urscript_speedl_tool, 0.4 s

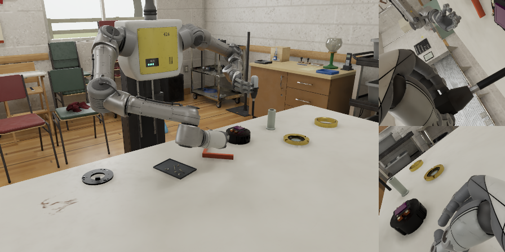R 101 487 1173, 3 43 90, 99 10 -8, 0, tips 18 39 122, 19 62 124, 7 47 81, -11 44 72. L 298 348 1441, 74 12 -66, 66 0 75, 27, tips 15 -28 134, 25 -71 135, 7 -71 135, -11 -72 131. Base. Camera 583, -1 35 94, 100 2 0

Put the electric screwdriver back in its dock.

speedl(in_tool([0.000, 0.000, 0.000, 0.00, 0.00, 0.00]), a=5) # right
rq_move(255) # right
set_thumb([0.000, 0.000, 0.000]) # right
set_index([0.000, 0.000, 0.000]) # right
set_middle([0.000, 0.000, 0.000]) # right
set_ring([0.000, 0.000, 0.000]) # right
speedl(in_tool([-0.043, 0.201, 0.049, -0.13, -0.01, -0.01]), a=5) # left
rq_move(226) # left
set_thumb([0.000, 0.000, 0.000]) # left
set_index([0.000, 0.000, 0.000]) # left
set_middle([0.000, 0.000, 0.000]) # left
set_ring([0.000, 0.000, 0.000]) # left
set_base([0.000, 0.000, 0.000])
